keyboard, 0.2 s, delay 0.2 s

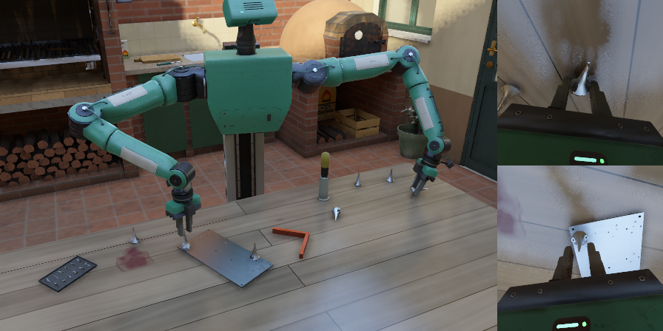R -230 801 1234, -3 100 2, 70 1 71, 24. L 668 852 1585, -32 95 1, -1 1 -100, 32. Base. Camera 1637, -1 42 91, 100 2 0

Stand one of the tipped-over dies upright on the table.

R> a21 r13 w4 e8 L> a2 w1 l9 x32
